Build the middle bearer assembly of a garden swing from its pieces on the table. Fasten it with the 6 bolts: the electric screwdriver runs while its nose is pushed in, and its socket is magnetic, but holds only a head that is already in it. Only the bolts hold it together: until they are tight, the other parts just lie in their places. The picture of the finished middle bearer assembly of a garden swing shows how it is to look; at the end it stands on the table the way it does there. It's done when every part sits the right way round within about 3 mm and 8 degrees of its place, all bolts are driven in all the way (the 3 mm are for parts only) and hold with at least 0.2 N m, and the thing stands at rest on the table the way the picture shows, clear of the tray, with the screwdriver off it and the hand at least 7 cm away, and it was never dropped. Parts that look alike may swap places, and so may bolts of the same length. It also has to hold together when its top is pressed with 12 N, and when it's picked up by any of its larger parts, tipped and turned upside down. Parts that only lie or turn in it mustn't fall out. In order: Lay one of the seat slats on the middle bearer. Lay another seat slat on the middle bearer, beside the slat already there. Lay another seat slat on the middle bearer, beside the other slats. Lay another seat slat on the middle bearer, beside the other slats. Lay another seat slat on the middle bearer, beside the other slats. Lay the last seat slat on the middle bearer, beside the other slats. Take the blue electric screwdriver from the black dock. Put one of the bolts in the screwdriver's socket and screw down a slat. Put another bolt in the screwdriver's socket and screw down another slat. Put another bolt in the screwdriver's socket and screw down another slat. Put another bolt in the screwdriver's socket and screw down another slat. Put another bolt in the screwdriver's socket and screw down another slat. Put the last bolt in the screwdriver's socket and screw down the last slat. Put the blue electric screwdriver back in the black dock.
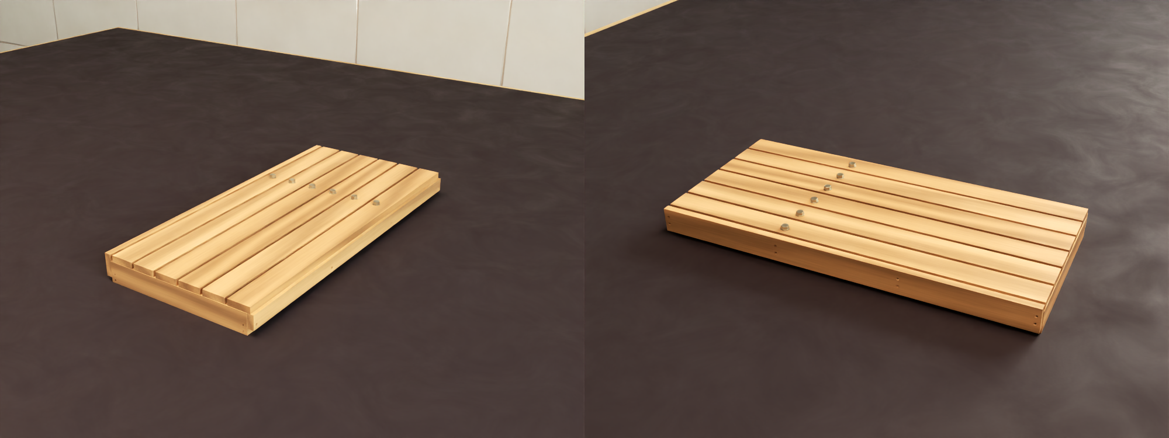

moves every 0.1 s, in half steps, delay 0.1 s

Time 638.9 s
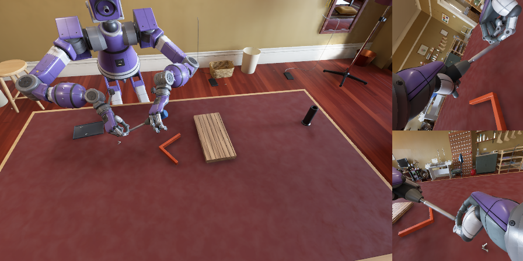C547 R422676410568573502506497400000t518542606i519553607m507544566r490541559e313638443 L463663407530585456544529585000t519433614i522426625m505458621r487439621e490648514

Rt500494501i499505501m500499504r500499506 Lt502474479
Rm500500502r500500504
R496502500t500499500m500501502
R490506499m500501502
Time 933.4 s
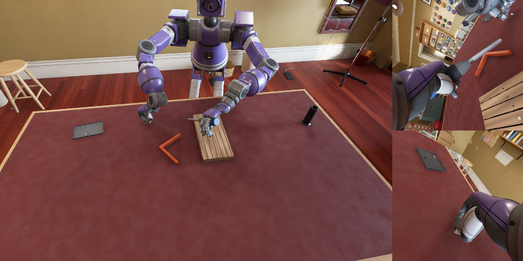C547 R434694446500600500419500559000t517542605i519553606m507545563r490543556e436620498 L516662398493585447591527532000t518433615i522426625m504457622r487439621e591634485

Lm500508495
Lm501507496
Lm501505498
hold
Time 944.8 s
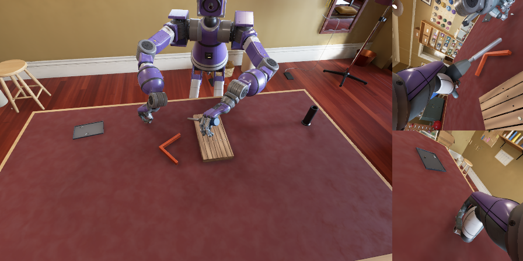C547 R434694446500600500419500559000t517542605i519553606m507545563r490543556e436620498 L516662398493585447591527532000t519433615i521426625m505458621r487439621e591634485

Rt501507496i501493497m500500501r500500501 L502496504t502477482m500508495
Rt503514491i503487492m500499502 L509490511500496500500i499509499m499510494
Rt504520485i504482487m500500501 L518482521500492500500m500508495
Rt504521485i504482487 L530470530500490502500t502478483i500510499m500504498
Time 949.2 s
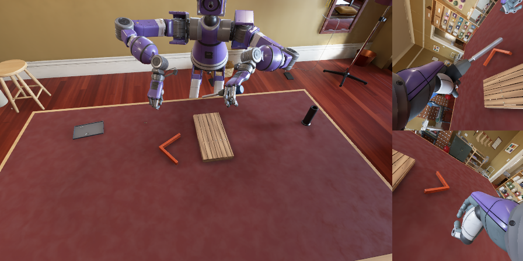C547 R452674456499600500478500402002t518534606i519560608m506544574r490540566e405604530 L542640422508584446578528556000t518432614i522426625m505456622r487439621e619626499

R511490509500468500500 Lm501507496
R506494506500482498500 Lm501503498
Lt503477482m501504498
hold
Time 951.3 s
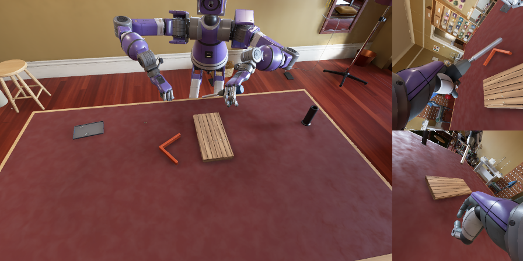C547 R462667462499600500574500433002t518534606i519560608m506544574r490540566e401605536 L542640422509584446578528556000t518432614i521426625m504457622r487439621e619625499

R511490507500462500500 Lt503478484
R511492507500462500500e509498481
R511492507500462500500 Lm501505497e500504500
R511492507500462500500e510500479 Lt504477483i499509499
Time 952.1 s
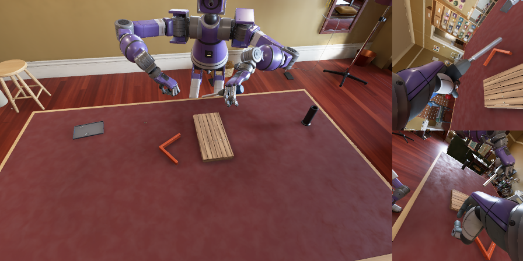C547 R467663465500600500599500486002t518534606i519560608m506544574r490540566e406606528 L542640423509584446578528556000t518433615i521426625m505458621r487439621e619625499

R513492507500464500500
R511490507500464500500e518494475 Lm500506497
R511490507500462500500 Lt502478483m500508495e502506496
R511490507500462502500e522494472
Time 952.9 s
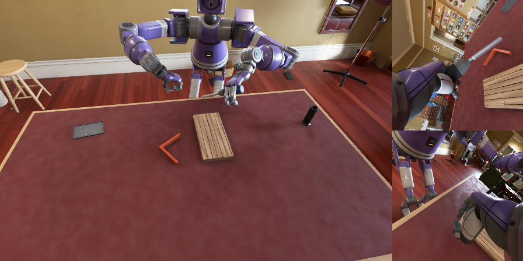C547 R472659468500600499591500542002t518534606i519560608m506544574r490540566e414605517 L542640423509584446578528556000t519432615i521426625m505458621r487439621e619625499

R513492507500464500500e526492476 Lm499509494
R511490509500464502500 Lm500508495e500508498
R511492507500462502500e526492476 Lm500504498
R513494509502462500500 Lm500503500
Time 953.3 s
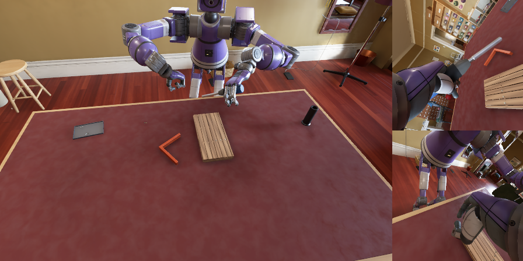C547 R475656470500600499575501566002t518534606i519560608m506544574r490540566e419605511 L542639422508583445578529556000t519432614i521426625m505459619r487439621e618625500

R513486507500462500500 Lm500503500
R511494509500464500500 Li500510499m500506497
R513494507500464500500 Lm500509494
R515492507500462500500e529490482
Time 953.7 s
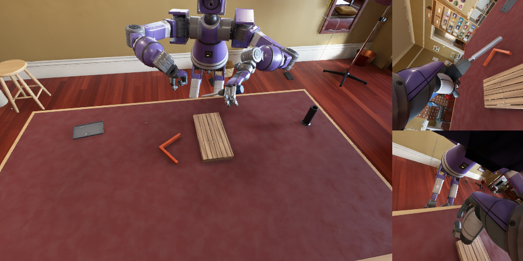C547 R478655472500600500553500585002t518534606i519560608m506544574r490540566e425604507 L542640423509584446578528556000t520432615i521426625m506457622r487439621e618626499

R515492507500462502500 Li500511498m500505497e504498498
R513492507500462502500e527490484 Lm500502500
R511492509500462500500
R513486507500464500500 Lm500504499
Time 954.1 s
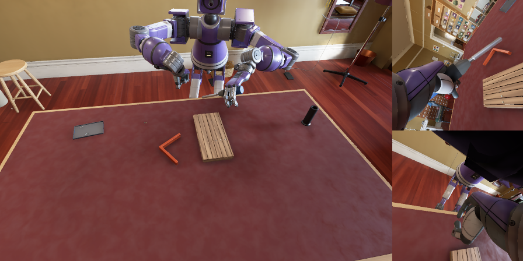C547 R480654473500600500526500597002t518534606i519560608m506544574r490540566e431603502 L542641423509584446578528556000t519432614i521426625m505458620r487439621e618626499

R513494509500464500500e525490488 Lm501504498
R511492507500466500500e523476492 Lm501506497
R510492505500470500500 Li499510499m499510494
R508492503500480500500e516484497 Lm500509495
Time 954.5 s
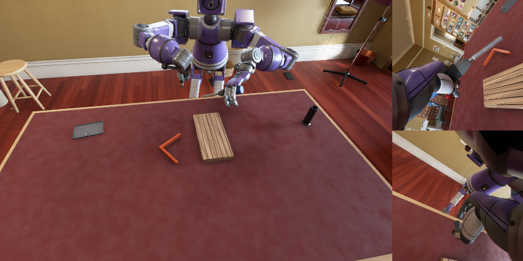C547 R483651475500600500499500600002t518534606i519560608m506544574r490540566e436600500 L542640422509584446578528556000t520432614i522426625m505457622r487439621e618626499

Lt502478484m501504498e502500500
hold
Lt502478483m501502499
hold
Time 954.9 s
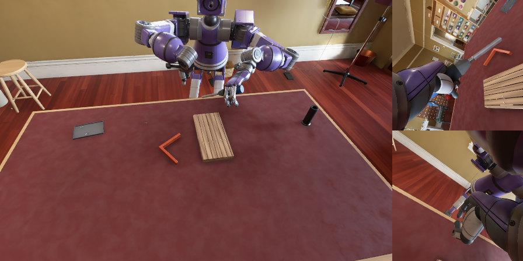C547 R484650475500600500490500599002t518534606i519560608m506544574r490540566e438597500 L542639422508583446578529556000t518433615i521426625m504458621r487439621e618626499

Lm501505498
Lm500509494 B502498500
B505493500
Lm501504498 B509487500
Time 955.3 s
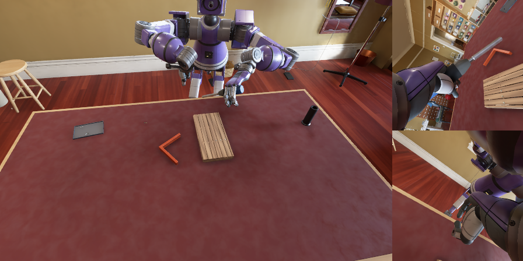C547 R484650475500600500490500599002t518534606i519560608m506544574r490540566e438597499 L542640422508584446578529556000t518432614i521426625m504458621r487439621e618626499

Li500511498m500501500 B514481500
Lm500501501 B518477500
B521473500
Li500510499m501504499 B523469500
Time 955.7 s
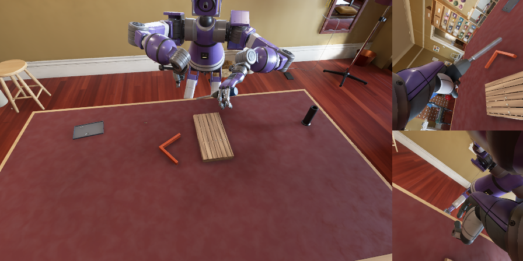C547 R476650470500600500490500599002t518534606i519560608m506544574r490540566e430597494 L533640417508584446578529556000t518432614i521426625m504457621r487439621e610626494

Lm502505497 B525466500
B526465500
B526466500
B524467500
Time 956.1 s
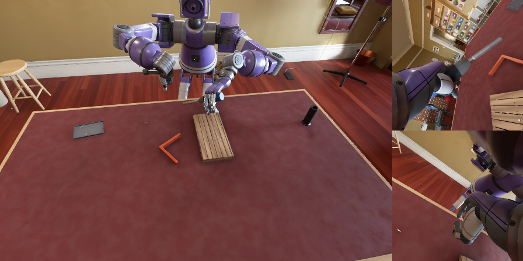C547 R460650461500600500490500599002t518534606i519560608m506544574r490540566e414597485 L518640408508584446578529556000t518432614i521426625m504457622r487439621e594626485

B523469500
B521473500
B518477500
Lt502479484 B514481500
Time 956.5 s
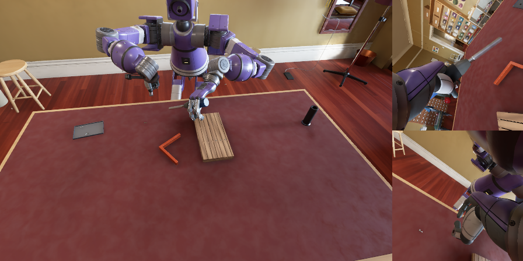C547 R445650452500600500490500600002t518534606i519560608m506544574r490540566e399597476 L503640399509584446578528556000t518432614i521426625m504457621r487439621e580626476

B509487500
B505493500
hold
hold
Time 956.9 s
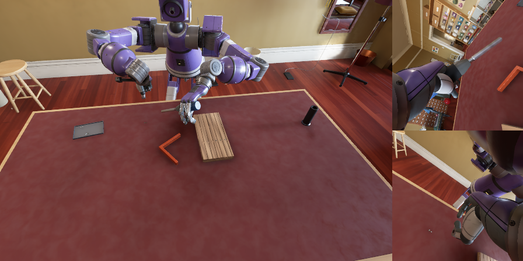C547 R438650448501600500490500600002t518534606i519560608m506544574r490540566e393597472 L496640395509584446578528556000t518432614i521426625m504457621r487439621e573626472

hold
hold
hold
hold
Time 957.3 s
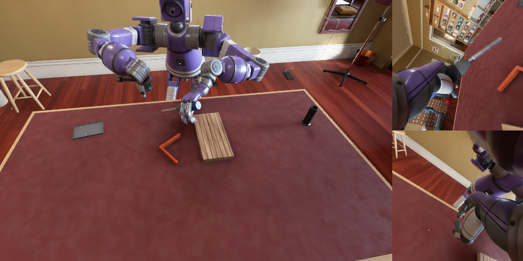C547 R439650448500600500490500599002t518534606i519560608m506544574r490540566e393597472 L497640395508584446578529556000t518432614i521426625m504457621r487439621e573626472

hold
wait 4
L500508500
L500522500
L500540500
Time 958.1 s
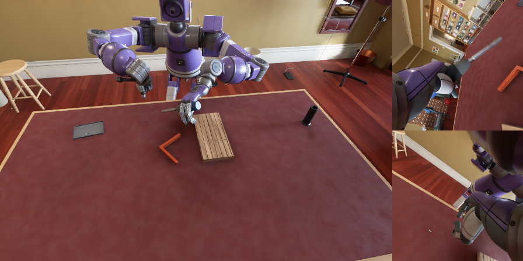C547 R439650448500600500490500599002t518534606i519560608m506544574r490540566e393597472 L497641395509584446578528556000t518432614i521426625m504457621r487439621e573626472

L500556500m501505497
L500554500
L500540502498500502500m501506497
L500522502m500508495
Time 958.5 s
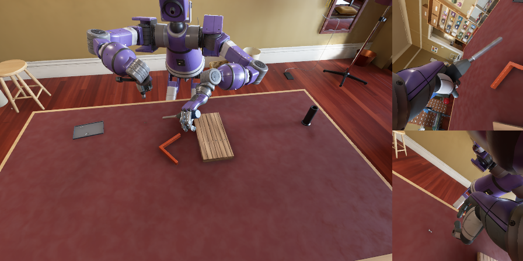C547 R439650448500600500490500599002t518534606i519560608m506544574r490540566e393597472 L497651395509584446578528556000t519432614i521426625m505457621r487439621e574632473

L500506502
Lm501506497
L500498502502500500500i499511498m500504498
Lm500504499
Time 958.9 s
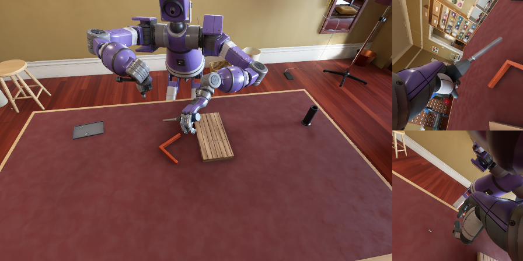C547 R439650448500600500490500600002t518534606i519560608m506544574r490540566e393597472 L497655395508583445578530556000t518432614i521426625m505459620r487439621e574633474

hold
R500508500 Li500510499m500507496
R500522502 Lm500509495
R500540502 Lm500508495
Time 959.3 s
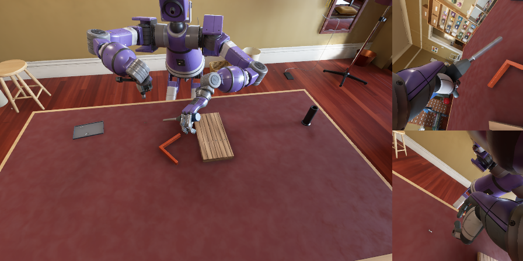C547 R439651448500600500490500600002t518534606i519560608m506544574r490540566e393597472 L497655395508583445578529556000t519432615i521426625m505457621r487439621e574633474

R500554502 Lm500505497
R500572502e502532494 Lm500504498
R502582500
R504586500 Lm500506497
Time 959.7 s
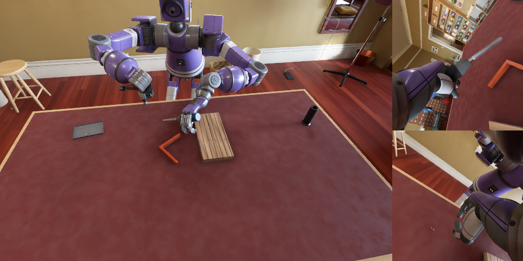C547 R439663448500600500490500600002t518534606i519560608m506544574r490540566e393603471 L497654395508583445578529556000t518432614i521426625m505458620r487439621e574633474

R506590500e509544491 Lm500507496
R504582500
R502572500 Lm500505497
R500554500 Lm500504498
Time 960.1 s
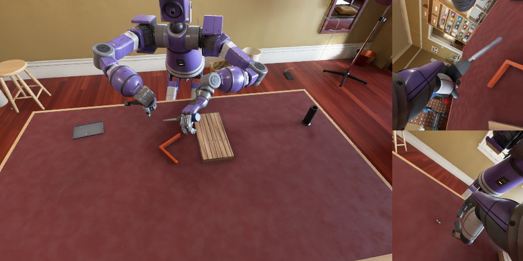C547 R440683448500600500490500599002t518534606i519560608m506544574r490540566e395614469 L497655395508583446578529556000t518432614i521426625m505459620r487439621e574634474

R498538502
R500520502e502504500 Lm500505497
Lm500507497
R500500500 Lm500506497
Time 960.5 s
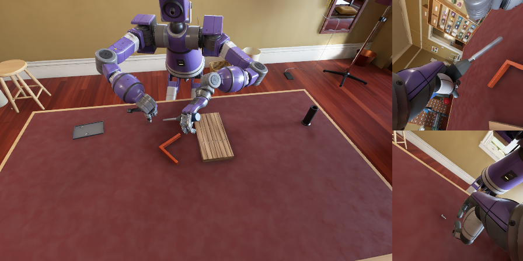C547 R440691448500600500490500599002t518534606i519560608m506544574r490540566e396618469 L497655395508583445578529556000t519432614i521426625m505458621r487439621e574634474

Lm500505498
Lm500504498
hold
Lm500506496
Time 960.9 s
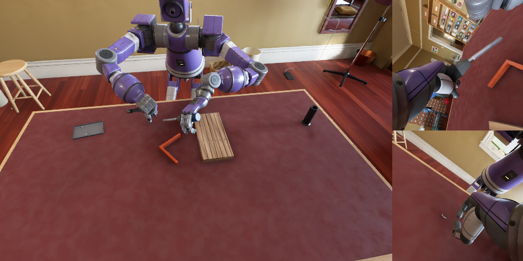C547 R440692448500600500490500599002t518534606i519560608m506544574r490540566e396618469 L497655395508583445578529556000t518432614i521426625m505458621r487439621e574634474

Lm500508495
Lm500507496
Lm500504499
Li500511498m500502500
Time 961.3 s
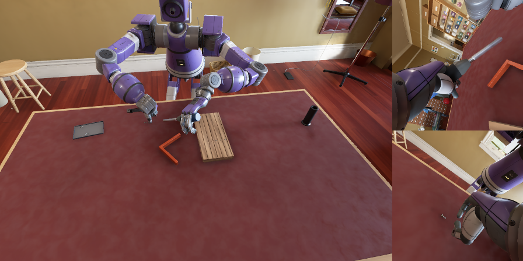C547 R440691448500600500490500599002t518534606i519560608m506544574r490540566e396618469 L497655395508583445578529556000t518432614i521426625m505459620r487439621e574634474

Lm500504499
Lm500505497
Li499510499
Lt502479484m500508495
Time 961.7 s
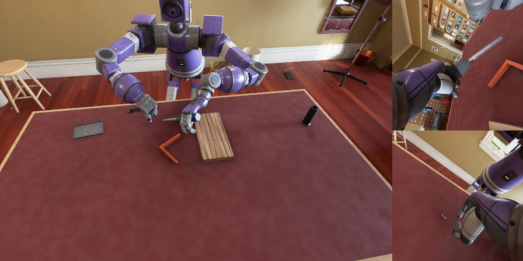C547 R440691448500600500490500599002t518534606i519560608m506544574r490540566e396618469 L497655395508583445578529556000t519432614i522426625m506457622r487439621e574634474

hold
R490504501 Lm500507496
R476510500500502500500 Li500511498m500504498
R470516500500504500500 Lm500503499
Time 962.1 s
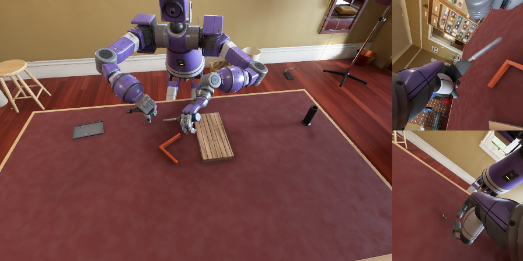C547 R438692448500600500490500600002t518534606i519560608m506544574r490540566e395618469 L497655395508583445578529556000t518432614i521426625m505459620r487439621e574634474

R470520502498504500500 Lm500504498
R480520501 Lm500507496
R490522501500502500500 L500498500m500508495
R496520502 Lm500506497
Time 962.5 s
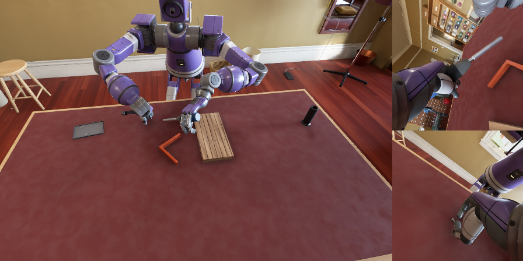C547 R433696448500600499492501600002t518534606i519560608m506544574r490540566e391620471 L497655395508583445578529556000t519432614i522426625m505458620r487439621e574634474

R498516502 Lm500503499
R500510502 Lm500502500
R500508502 Lm500505497
R500508502 Li499510499m500507496
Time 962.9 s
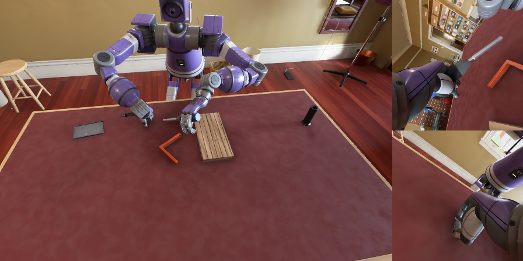C547 R432699449500600499493501600002t518534606i519559607m506544574r490540566e391622471 L497655395508583445578529556000t519432614i522426625m505457621r487439621e574633474

Ri499501501 Lm501505498
hold
Rt500503499i500499500m500500499r500500499 Li500511498m501503499
Rt500505498i500496499m501500497r500500497 Lm501503499
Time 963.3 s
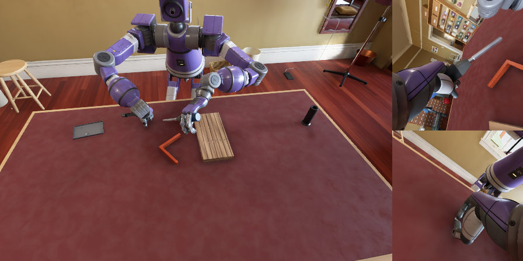C547 R432699449500600499493501600002t518535606i519559606m506544574r490540566e391622471 L497655395508583445578529556000t518432614i521426625m504457622r487439621e574634474

Rt501506498 Lm501506497
Ri501496499m500500497r500500497 Lm500509494
Rm500500497r500500497 Lm501506496
Rt500502499i500498500m500500497r500500497 Lm501503498
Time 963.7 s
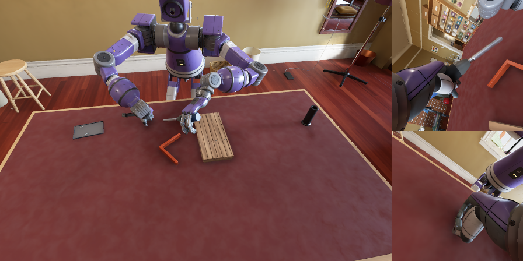C547 R432700449500600499493501600000t518540604i519555605m506544571r490541563e391623471 L497655395508583445578529556000t518432614i521426625m504459620r487439621e574634474

Rm500500497r500500497 Lm500502500
Rt500501500i500499501m500500497r500501497 Lm500504499
Rm500500497 Lm501506497
Rt500500501i500500502m500500497r500501498
